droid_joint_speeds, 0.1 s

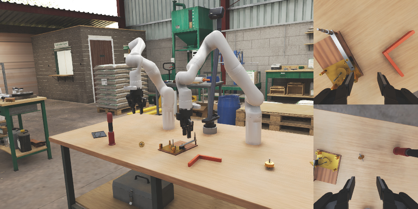R joints -28 32 -60 95 29 70 -29, 478 -250 992, 0 0 -100, 16 -99 0, 49. L joints 54 34 33 101 -22 52 21, 442 89 887, 0 0 -100, 54 84 0, 53. Camera 1568 829 1297, -75 -63 -18, -64 77 -5

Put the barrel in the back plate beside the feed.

[0.00, 0.00, 0.00, 0.00, 0.00, 0.00, 0.00, 0.43, -0.17, -0.21, 0.27, 0.46, -0.09, -0.17, 0.10, 0.38]
